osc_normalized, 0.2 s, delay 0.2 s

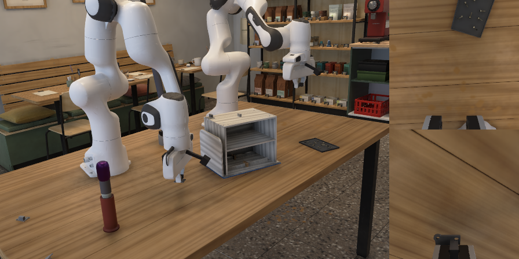R 436 -317 819, 0 0 -100, 49 -87 0, 7. L 431 439 1008, 0 0 -100, -7 -100 0, 24. Camera 1324 -1063 1343, -70 65 -30, 69 72 -6

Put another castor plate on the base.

[-0.100, 0.194, 0.194, -0.003, 0.000, 0.297, 1.00, 0.000, 0.000, 0.000, 0.000, 0.000, 0.000, 0.39]
